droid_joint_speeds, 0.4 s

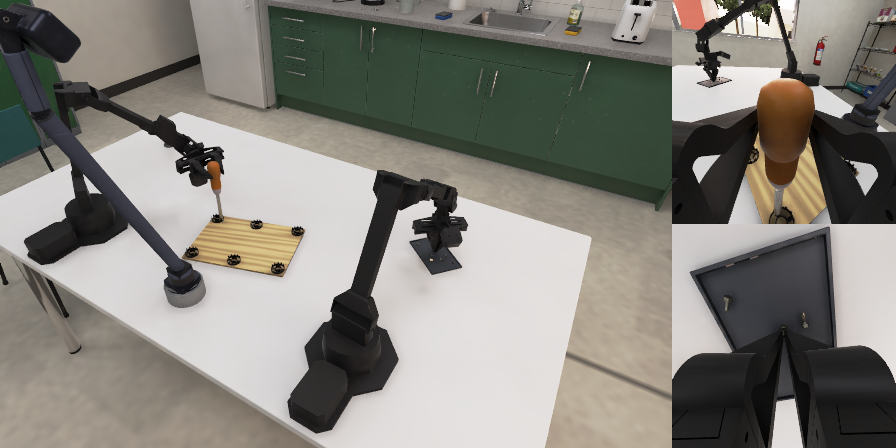R joints -5 25 96 0 59 137, 499 -506 775, 0 0 -100, 61 -79 0, 2. L joints 29 8 125 93 76 49, 284 121 945, -28 -95 -13, -96 28 3, 37. Camera -491 -757 1633, 68 40 -62, 52 -86 0

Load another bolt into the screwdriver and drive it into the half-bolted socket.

[0.00, 0.00, 0.00, 0.00, 0.00, 0.00, 1.00, 0.00, -0.02, 0.03, 0.00, 0.00, -0.02, 0.51]
